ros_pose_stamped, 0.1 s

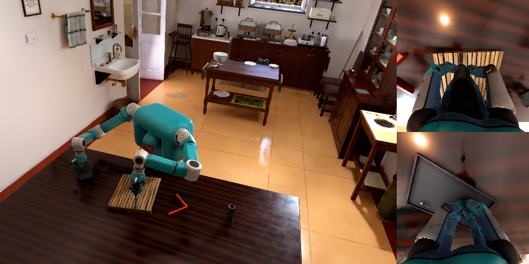R 530 -227 777, 0 1 -100, -46 -89 -1, 0, tips 0 -6 124, 7 0 124, 0 5 124, -5 0 124. L 480 317 919, 15 -2 -99, 98 -11 15, 22, tips 0 18 122, 20 0 122, 0 -17 122, -15 0 122. Base. Camera 1261 1415 2069, -66 -57 -49, -69 72 8
right_pose: {position: {x: 0.5296, y: -0.2268, z: 0.7773}, orientation: {x: -0.972, y: 0.237, z: 0.002, w: 0.006}}
right_gripper: {position: 0.0000}
right_thumb: {thumb_x: 0.0000, thumb_y: -0.0056, thumb_z: 0.1245}
right_index: {index_x: 0.0065, index_y: 0.0000, index_z: 0.1241}
right_middle: {middle_x: 0.0000, middle_y: 0.0053, middle_z: 0.1235}
right_ring: {ring_x: -0.0054, ring_y: 0.0000, ring_z: 0.1238}
left_pose: {position: {x: 0.4802, y: 0.3174, z: 0.9185}, orientation: {x: 0.744, y: 0.664, z: 0.049, w: 0.056}}
left_gripper: {position: 0.0222}
left_thumb: {thumb_x: 0.0000, thumb_y: 0.0181, thumb_z: 0.1223}
left_index: {index_x: 0.0195, index_y: 0.0000, index_z: 0.1220}
left_middle: {middle_x: 0.0000, middle_y: -0.0175, middle_z: 0.1220}
left_ring: {ring_x: -0.0153, ring_y: 0.0000, ring_z: 0.1219}
base: {forward: 0.0000, left: 0.0000, turn_left: 0.000}

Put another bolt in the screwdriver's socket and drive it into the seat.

right_pose: {position: {x: 0.5299, y: -0.2266, z: 0.7862}, orientation: {x: -0.975, y: 0.222, z: 0.002, w: 0.006}}
right_thumb: {thumb_x: 0.0000, thumb_y: 0.0093, thumb_z: 0.1158}
right_index: {index_x: -0.0125, index_y: 0.0000, index_z: 0.1121}
right_middle: {middle_x: 0.0000, middle_y: -0.0124, middle_z: 0.1124}
right_ring: {ring_x: 0.0130, ring_y: 0.0000, ring_z: 0.1117}
left_pose: {position: {x: 0.4747, y: 0.3304, z: 0.9156}, orientation: {x: 0.737, y: 0.667, z: 0.043, w: 0.106}}
left_gripper: {position: 0.0076}
left_thumb: {thumb_x: 0.0000, thumb_y: -0.0008, thumb_z: 0.1113}
left_index: {index_x: -0.0115, index_y: -0.0050, index_z: 0.1010}
left_middle: {middle_x: 0.0000, middle_y: 0.0146, middle_z: 0.0980}
left_ring: {ring_x: 0.0147, ring_y: -0.0050, ring_z: 0.0999}
